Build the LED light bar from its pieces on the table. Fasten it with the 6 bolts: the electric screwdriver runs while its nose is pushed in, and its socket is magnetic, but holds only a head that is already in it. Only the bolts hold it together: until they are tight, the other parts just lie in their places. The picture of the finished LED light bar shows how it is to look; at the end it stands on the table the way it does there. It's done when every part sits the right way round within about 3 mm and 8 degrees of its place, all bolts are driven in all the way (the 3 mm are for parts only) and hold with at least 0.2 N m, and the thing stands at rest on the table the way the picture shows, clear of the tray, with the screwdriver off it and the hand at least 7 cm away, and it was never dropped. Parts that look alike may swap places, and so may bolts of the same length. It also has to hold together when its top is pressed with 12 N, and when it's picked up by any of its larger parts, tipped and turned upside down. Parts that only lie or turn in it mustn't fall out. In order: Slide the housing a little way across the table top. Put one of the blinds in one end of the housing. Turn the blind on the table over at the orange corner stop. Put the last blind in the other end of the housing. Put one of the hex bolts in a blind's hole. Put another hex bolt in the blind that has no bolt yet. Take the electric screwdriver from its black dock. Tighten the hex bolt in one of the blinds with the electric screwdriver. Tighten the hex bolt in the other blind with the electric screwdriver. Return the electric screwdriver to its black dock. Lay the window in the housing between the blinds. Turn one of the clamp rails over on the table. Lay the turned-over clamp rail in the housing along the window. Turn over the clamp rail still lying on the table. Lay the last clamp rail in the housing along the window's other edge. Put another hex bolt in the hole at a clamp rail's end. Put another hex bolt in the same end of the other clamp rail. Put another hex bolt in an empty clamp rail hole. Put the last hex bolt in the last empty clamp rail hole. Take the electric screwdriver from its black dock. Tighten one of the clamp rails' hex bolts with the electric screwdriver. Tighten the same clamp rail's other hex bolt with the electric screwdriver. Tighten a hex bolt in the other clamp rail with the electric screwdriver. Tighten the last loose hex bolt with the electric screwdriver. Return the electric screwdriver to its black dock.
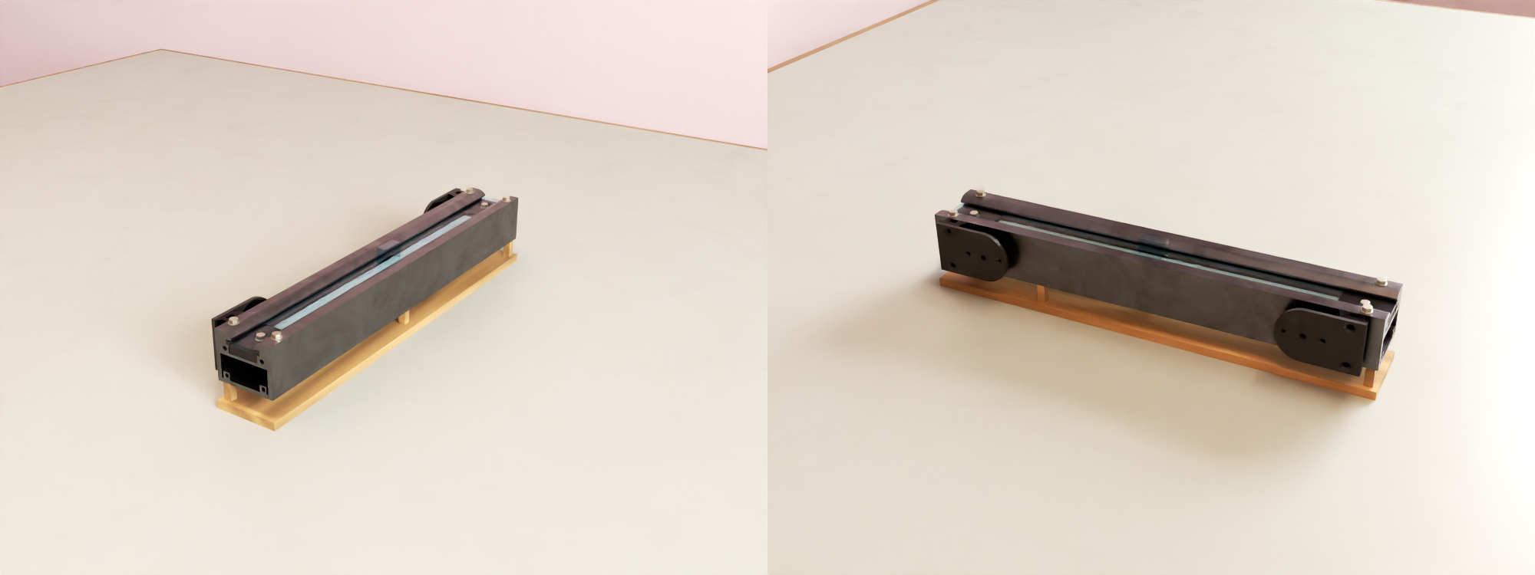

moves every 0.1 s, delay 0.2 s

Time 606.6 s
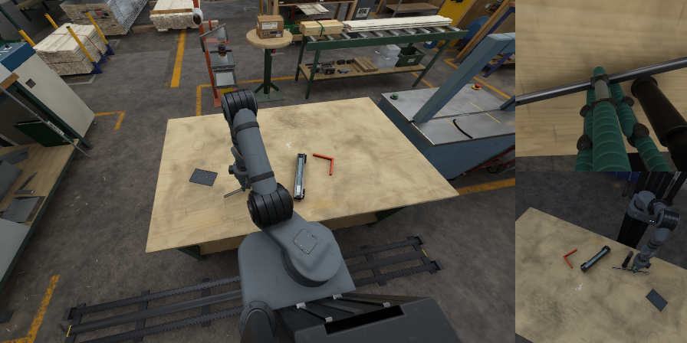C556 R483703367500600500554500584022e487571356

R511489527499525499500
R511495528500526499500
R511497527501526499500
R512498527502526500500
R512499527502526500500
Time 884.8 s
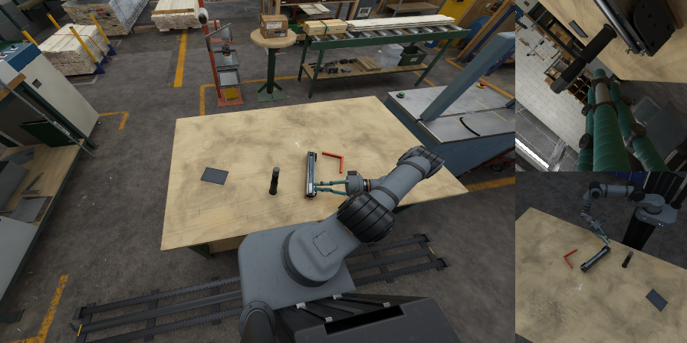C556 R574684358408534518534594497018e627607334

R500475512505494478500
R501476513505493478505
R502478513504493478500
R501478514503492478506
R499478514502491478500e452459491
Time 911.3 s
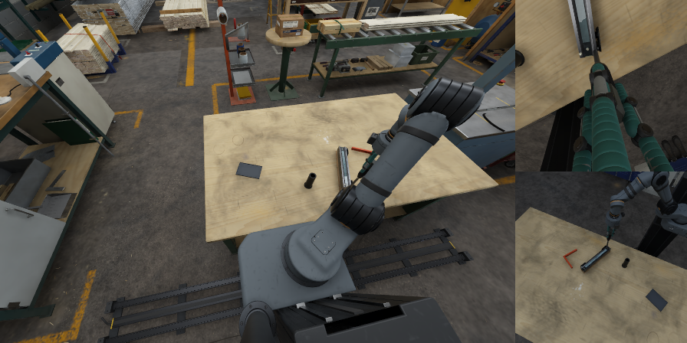C556 R628662368501600501591498542031e596553331

R500504500
hold
R500504500
hold
hold
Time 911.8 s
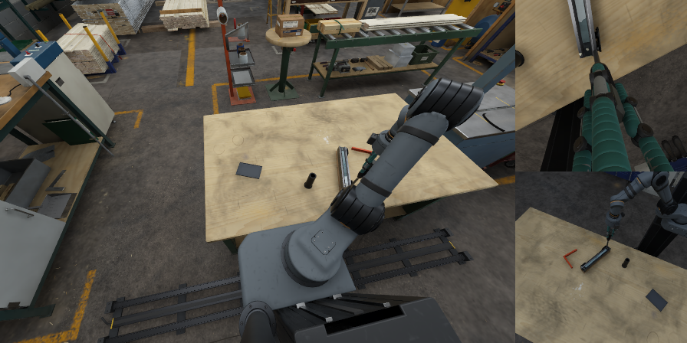C556 R628662368501600501591498542031e596553331

hold
R500504500
hold
hold
R500504499
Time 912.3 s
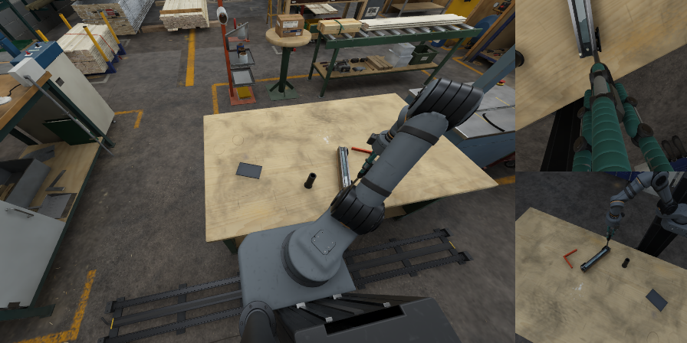C556 R628663368501600501591498542031e597553331

hold
hold
hold
R500504500
hold
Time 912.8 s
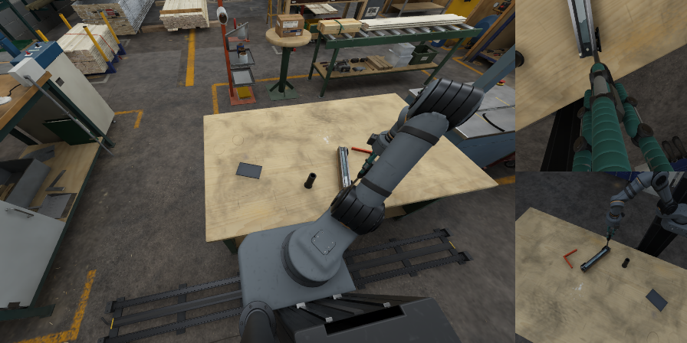C556 R628663368501600501591498542031e597553331

hold
hold
R500504500
hold
R500504500
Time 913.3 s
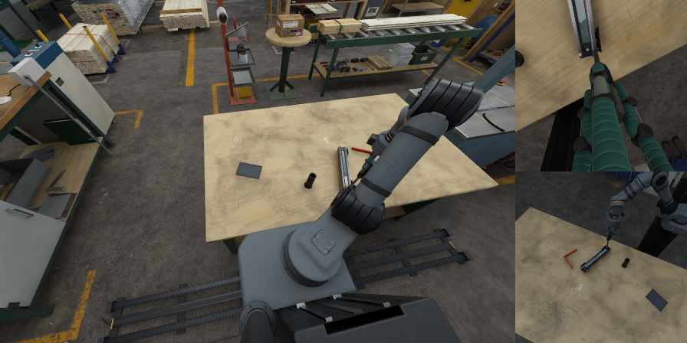C556 R628663368501600501591498542031e597553331

hold
hold
hold
R500504500
hold
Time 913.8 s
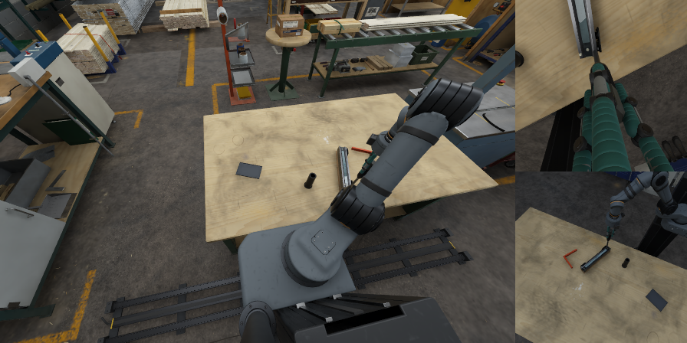C556 R628663368501600501591498542031e597553331

R500504500
hold
R500504500
hold
R500504500
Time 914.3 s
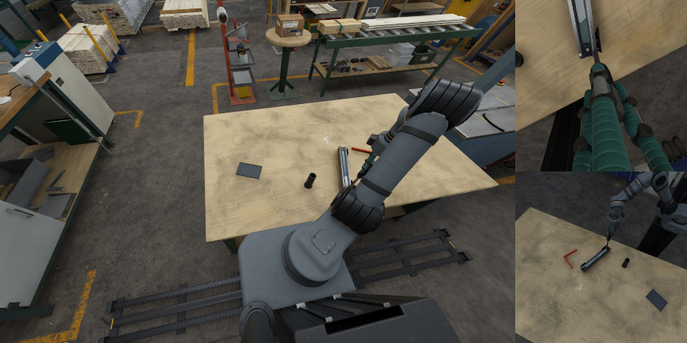C556 R628663368501600501591498542031e597553332

hold
R500504500
R500504500
hold
R500504500
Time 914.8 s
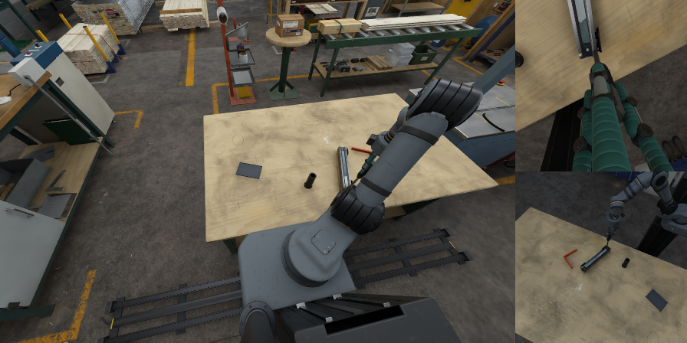C556 R628664368501600501591498542031e597554332

hold
hold
hold
hold
hold
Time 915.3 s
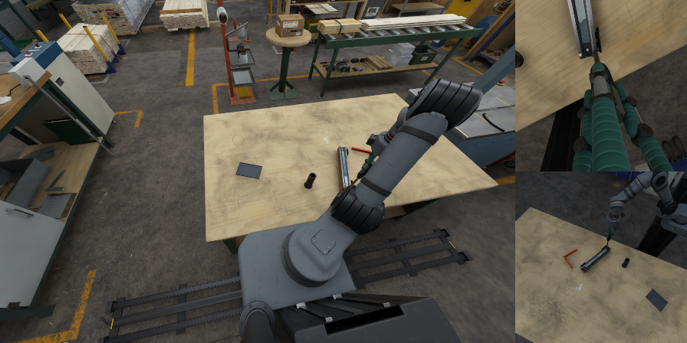C556 R628664368501600501591498542031e597554332

hold
hold
hold
hold
hold
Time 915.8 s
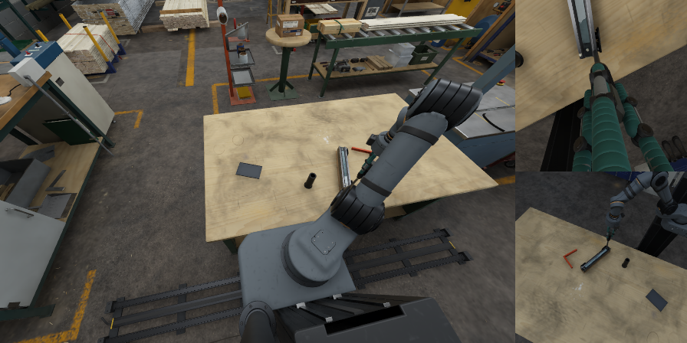C556 R628664368501600501591498542031e597554332

hold
hold
hold
hold
hold
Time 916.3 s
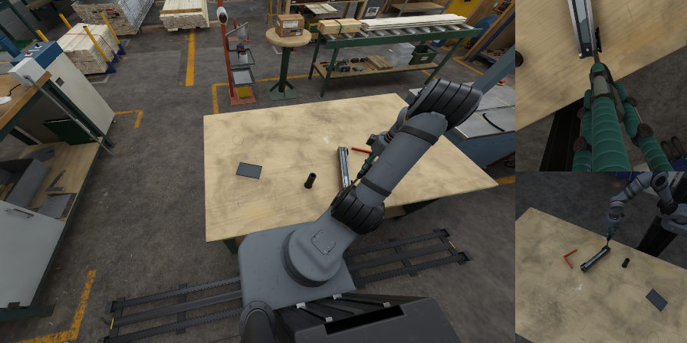C556 R628664368502600501590498543031e597554332

hold
hold
R500504500
hold
hold
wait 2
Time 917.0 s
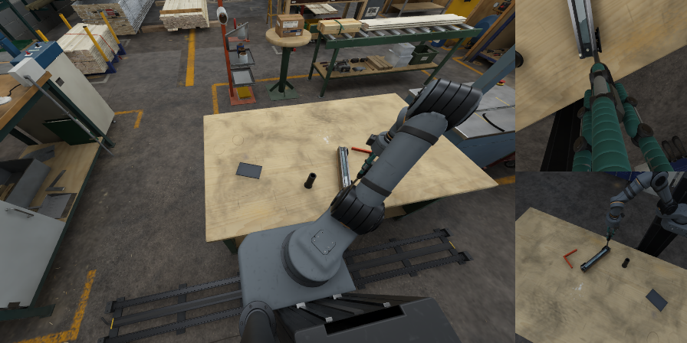C556 R628664368501600501591498542031e597554332

hold
hold
R500504500
hold
hold
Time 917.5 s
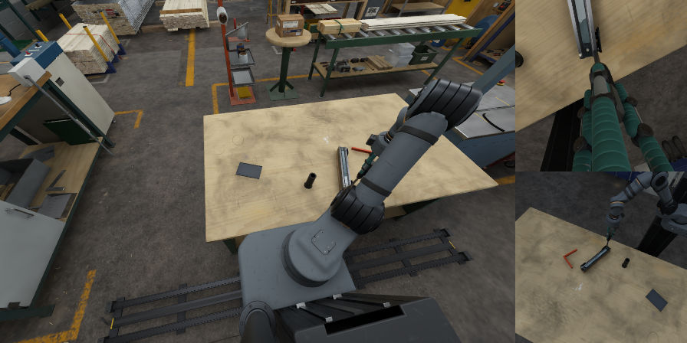C556 R628664368501600501591498542031e597554332

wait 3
R500502499
R500500499
R500499499
R500498499
R500498499
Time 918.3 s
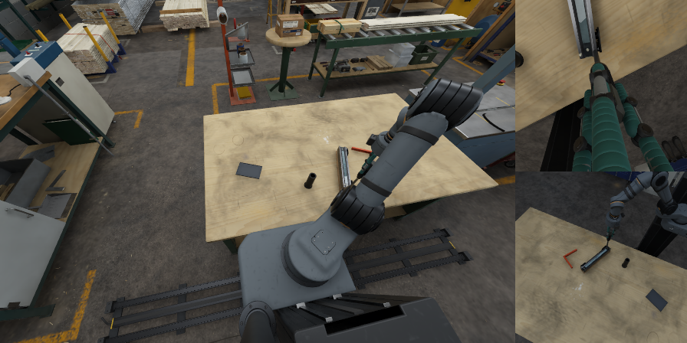C556 R628664368501600501591498542031e597553331

R500498499
R500497499499497500500
R500497500499494500500
R500497500500497500500
R500498499500504500500
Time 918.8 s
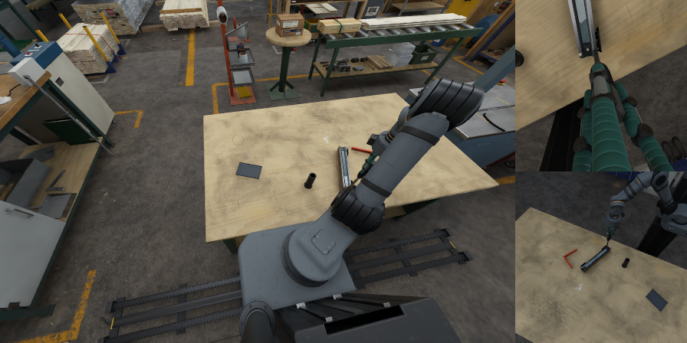C556 R628663367501600501590498544031e596553330

R500498500500503500500
R500499501500496500500
R500499500500494500500
hold
R500499500
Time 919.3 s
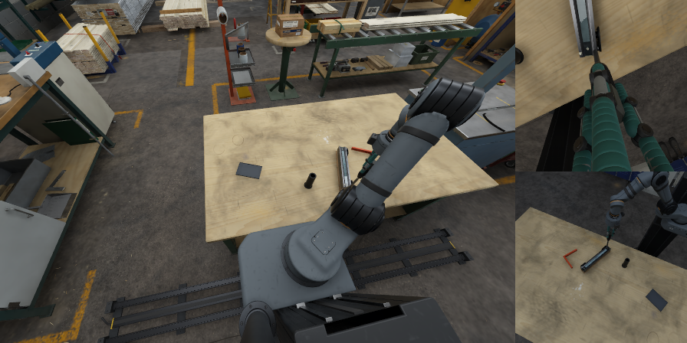C556 R628662368501600501589499546031e596553331

hold
hold
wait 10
R499497500
R497490503
R491485508
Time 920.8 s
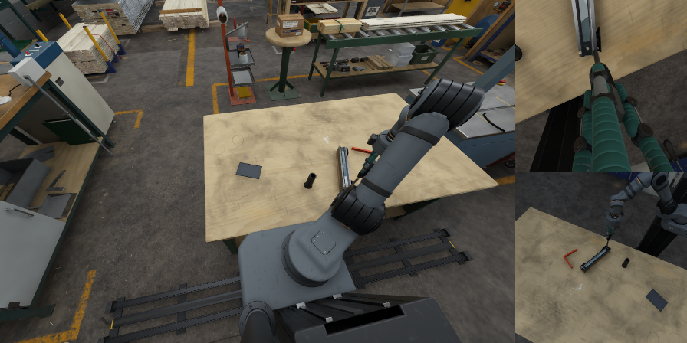C556 R628662368501600501587499548031e596553331

R478487519
R467491530
R462492535
R461492535
R460492533
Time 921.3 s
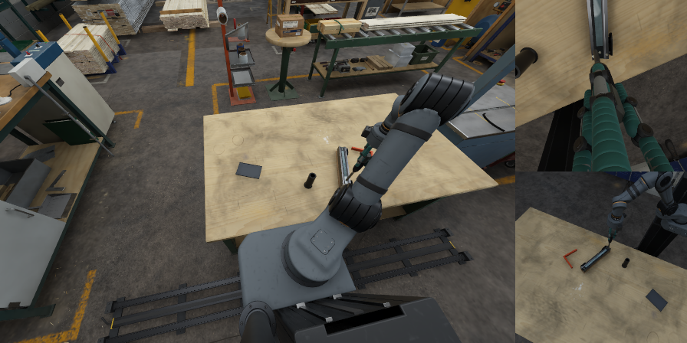C556 R621657374501600501587499548031e590551334

R460492533
R462491535
R463491535
R461492535
R460493534
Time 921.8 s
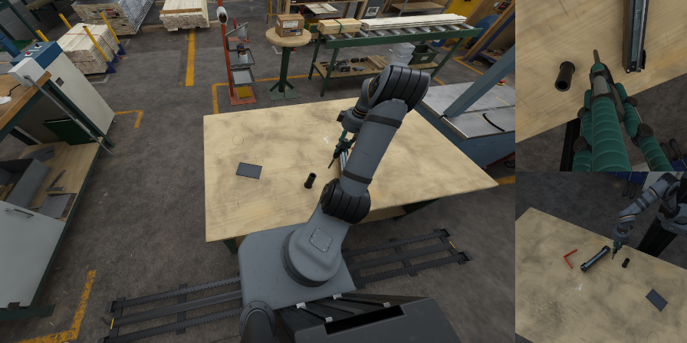C556 R598653394501600501587499549031e577553345

R459494535
R460494534
R463494533
R468494529
R476495521
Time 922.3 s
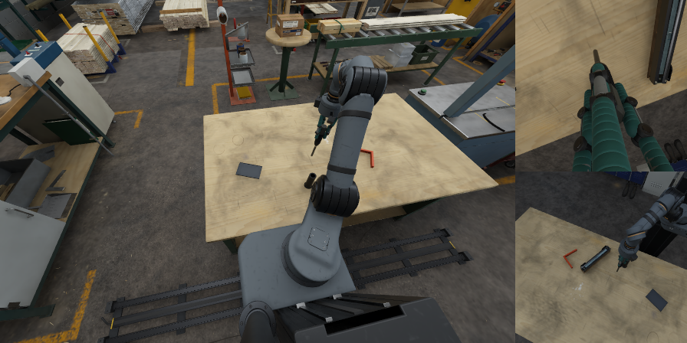C556 R576650413501600500587499549031e563559357

R485496513
R494497505
hold
R500499500
hold
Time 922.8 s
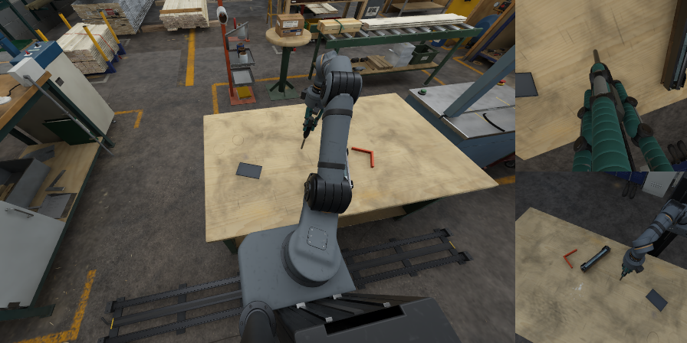C556 R564648423501600501587499549031e556564364

hold
hold
hold
B500497500
B500489500
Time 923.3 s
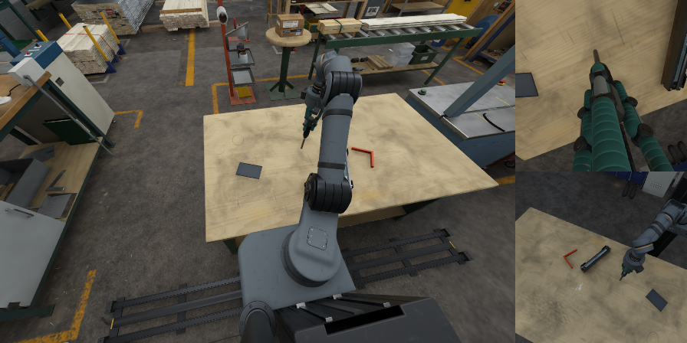C556 R564648423501600501587499549031e556564364

B500478500
B500467500
B501457499
B501448499
B500442499
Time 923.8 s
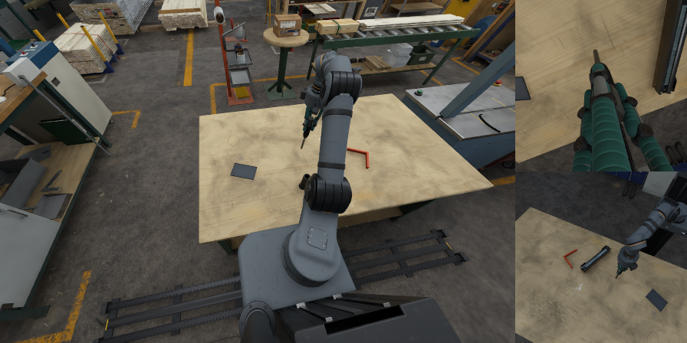C556 R565647423501600501587498549031e554564364

B500437500
B501435500
B501436499
B500438499
B500441499
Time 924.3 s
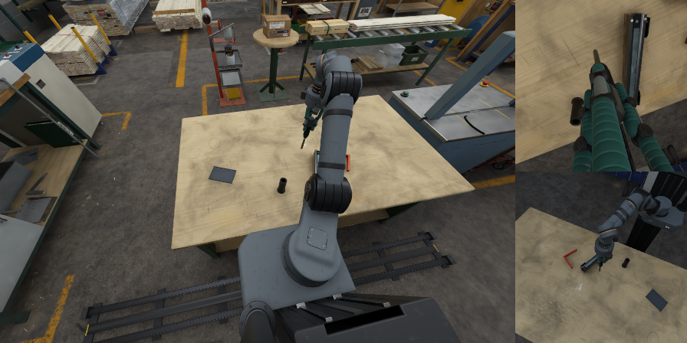C556 R564648423501600501587499549031e552564364

B501448500
B501456500
B500465500
B500475499
B500487499
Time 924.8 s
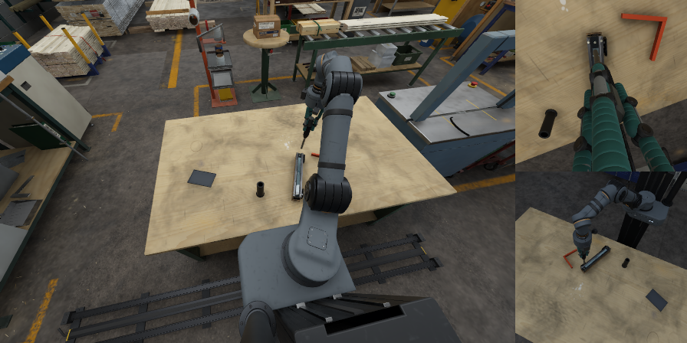C556 R564648423501600501587499549031e554565363

hold
hold
hold
hold
hold
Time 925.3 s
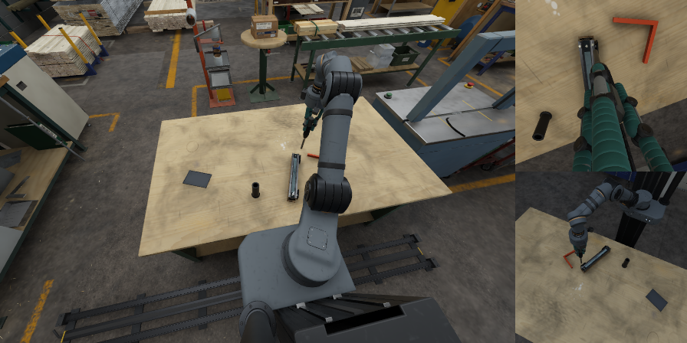C556 R564648423501600501587499549031e557564364

hold
hold
hold
hold
hold
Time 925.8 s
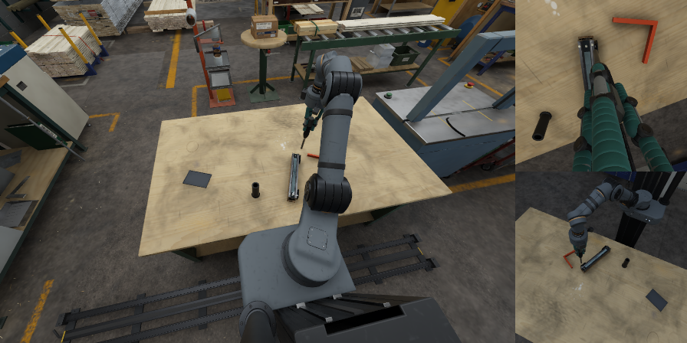C556 R564648423501600501587499549031e556564364

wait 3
R500503500
R499510499
R497516499
R497518500
R498518500
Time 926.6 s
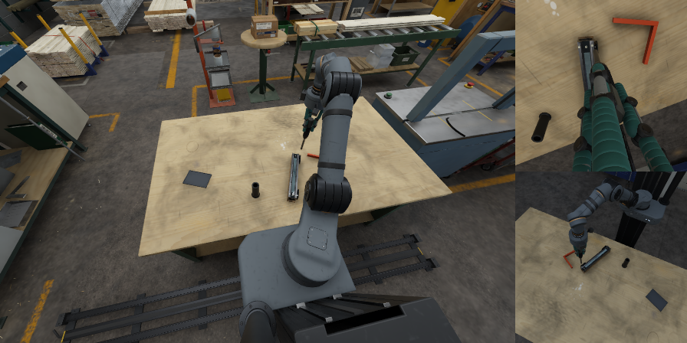C556 R564649423501600501587499549031e556565365

R499515499
R499510499
hold
hold
hold
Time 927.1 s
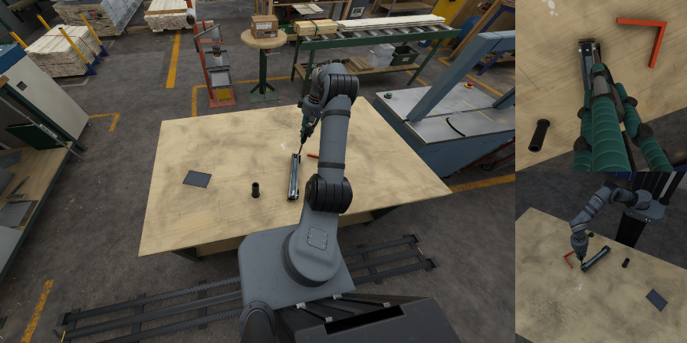C556 R563659423501600501587499549031e556567366

hold
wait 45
R500501501
R500502502
R500502501
R500501501
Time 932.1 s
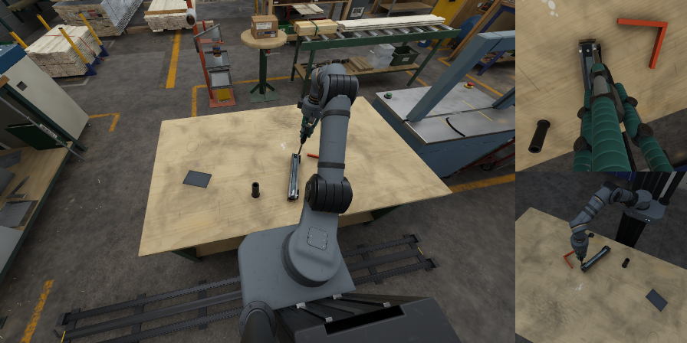C556 R563660423501600501587499549031e556567366

R500501500
R500501500
R500501499
R500500499
R500500499
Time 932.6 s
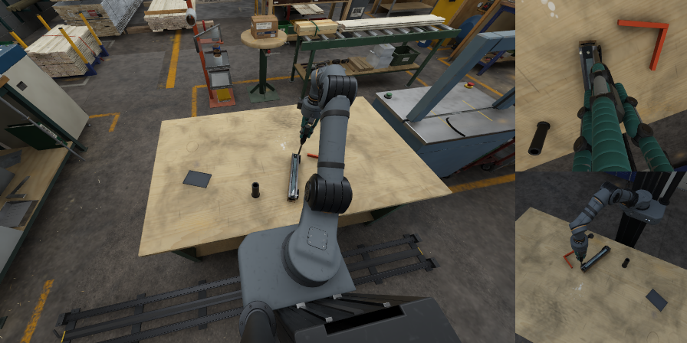C556 R563661424501600501587499549031e556568367

R500501500
hold
hold
R500500500
R500499499
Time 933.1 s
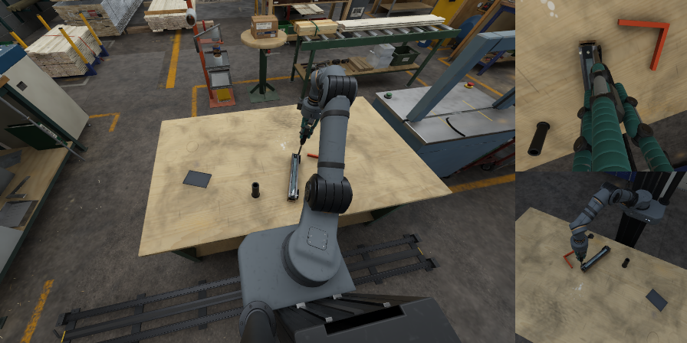C556 R563662423501600501587499548031e556569367

hold
R500499500
hold
hold
hold
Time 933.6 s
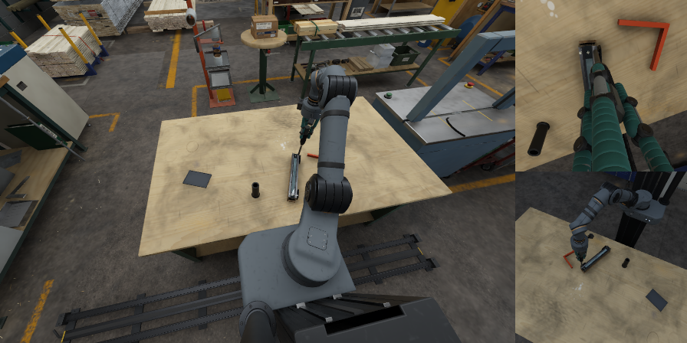C556 R563662423501600501587499549031e556568367

hold
hold
hold
hold
hold
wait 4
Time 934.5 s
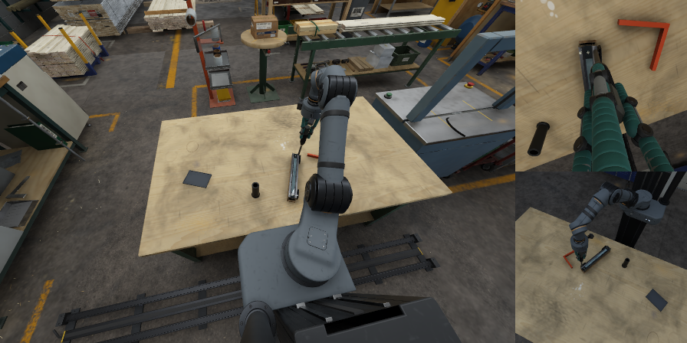C556 R563662423501600501587499549031e556568367

R500500500
R499502500
hold
R500504500
R500504500
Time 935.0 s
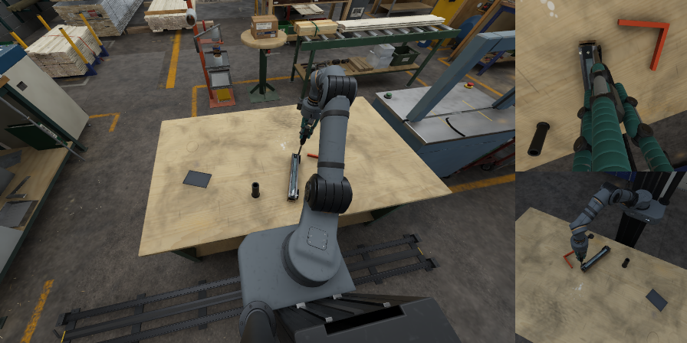C556 R563662424501600501587499548031e556569368

R500504500
R500504500
hold
hold
hold
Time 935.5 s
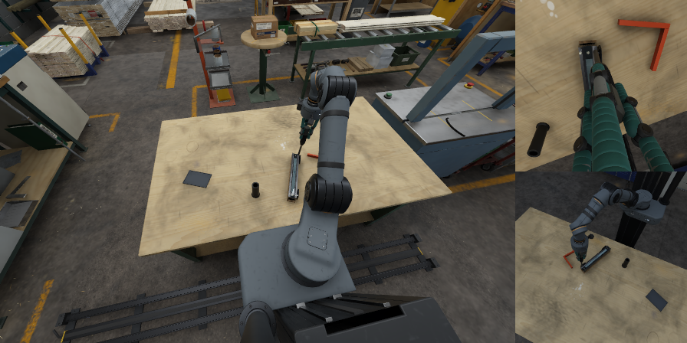C556 R563662424501600501587499549031e556569368

hold
R500504500
hold
hold
hold
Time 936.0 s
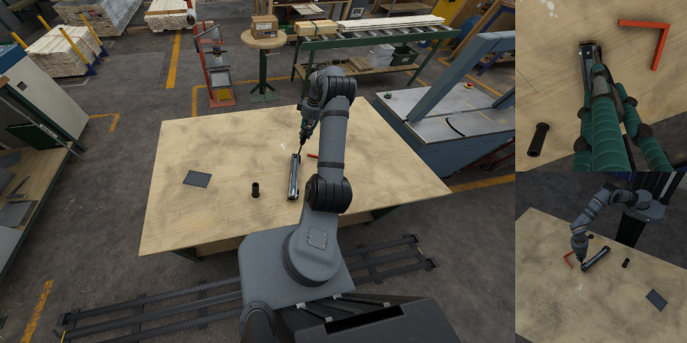C556 R563663424501600501587499549031e556569368

R500504500
hold
hold
hold
R500504500
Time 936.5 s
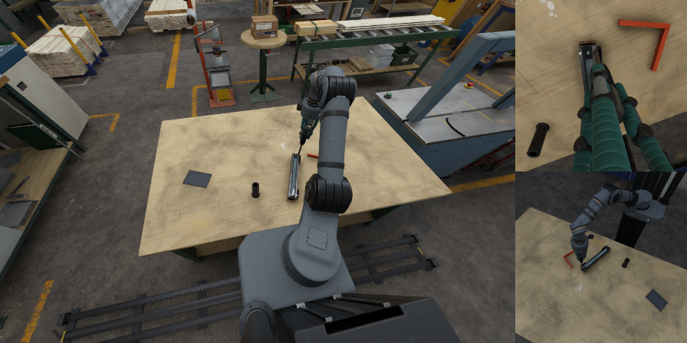C556 R563663424501600501587499549031e556569368

hold
hold
hold
hold
R500504500
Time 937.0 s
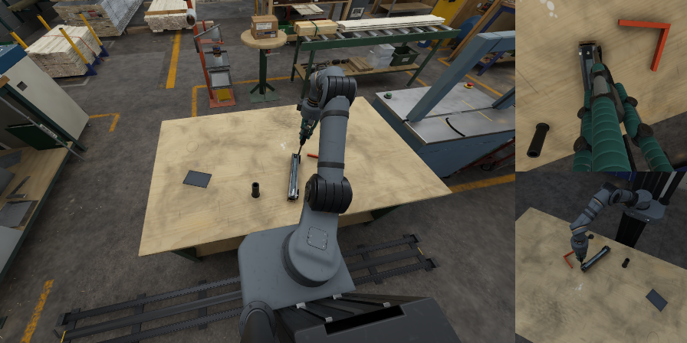C556 R563663424501600501587499549031e556569368

R500504500
hold
hold
R500504500
hold
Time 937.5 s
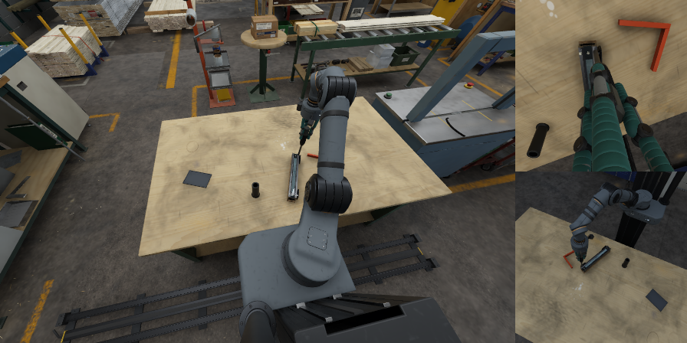C556 R563663424501600501587499549031e556569368

hold
R500504500
hold
hold
R500504500
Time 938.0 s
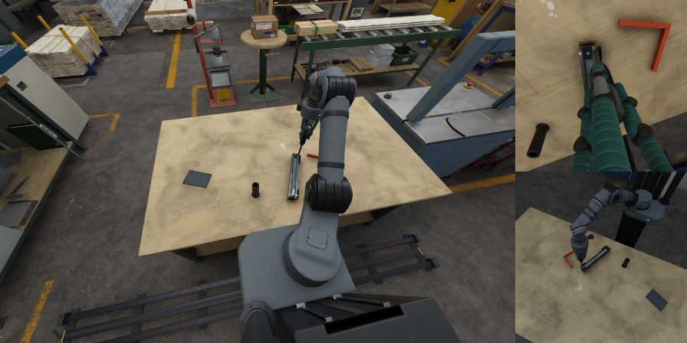C556 R563663424501600501587499549031e556569368

hold
hold
R500504500
hold
R501505500
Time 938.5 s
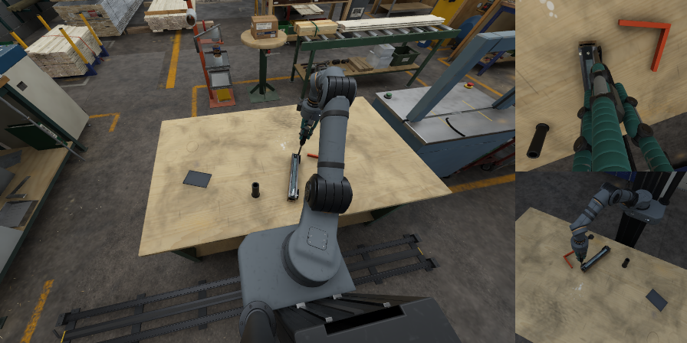C556 R563663424501600501587499549031e556569368

hold
hold
hold
hold
R500504500
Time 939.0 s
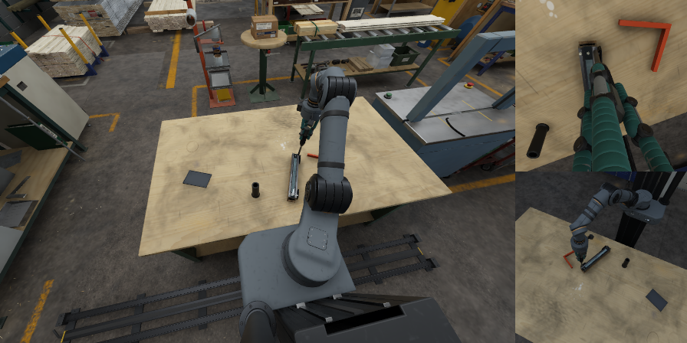C556 R563664424501600501587499549031e556569368

hold
hold
hold
hold
R500504500
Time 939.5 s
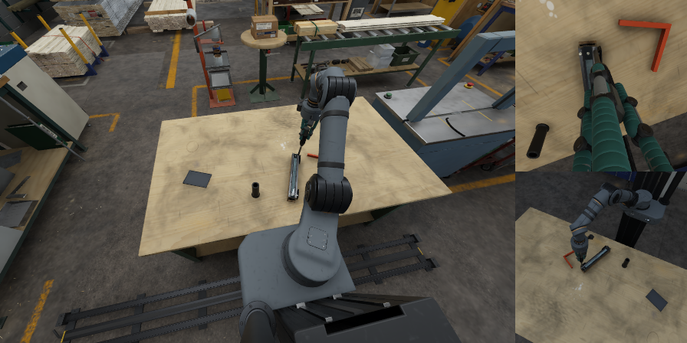C556 R563664424501600501587499549031e556569368

hold
hold
hold
R500505500
hold
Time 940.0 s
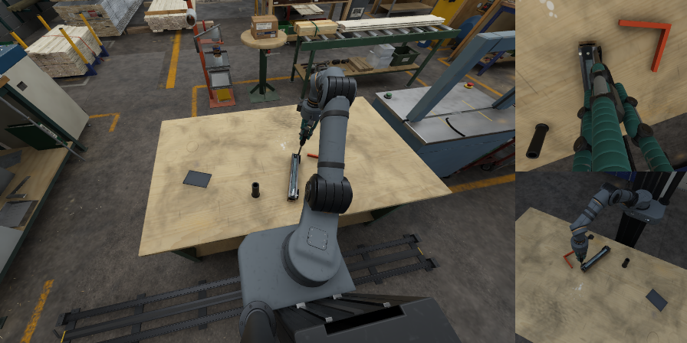C556 R563664424501600501587499549031e556569368

hold
hold
hold
hold
hold
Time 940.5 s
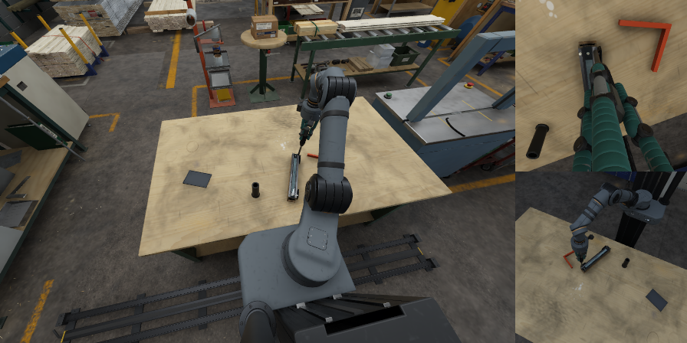C556 R563664424501600501587499549031e556569368

hold
hold
hold
hold
hold
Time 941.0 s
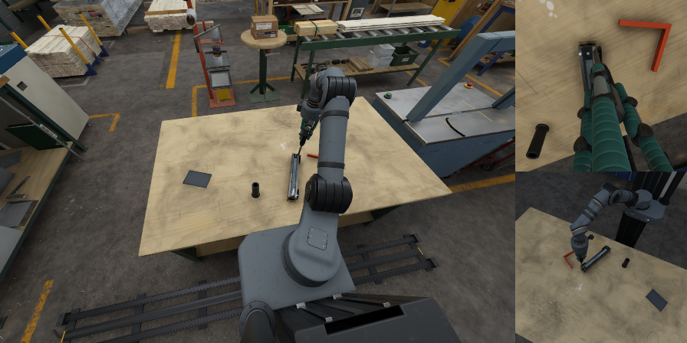C556 R563664424501600501587499549031e556569368

hold
R500503500
R500501500
R500500500
R500498500
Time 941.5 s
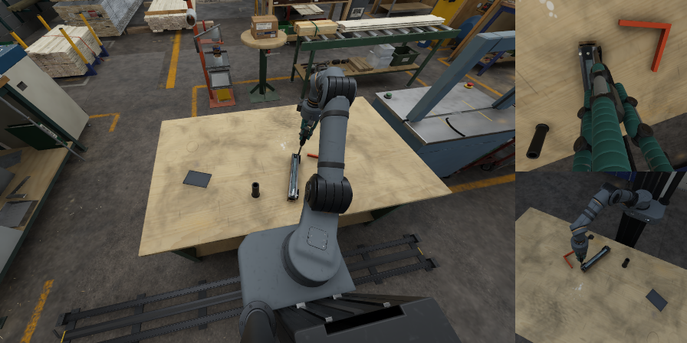C556 R563664424501600501587499549031e556569368

R500498500
R499497500
R499497499500497500500
R500497499500494500500
R500497499500497500500
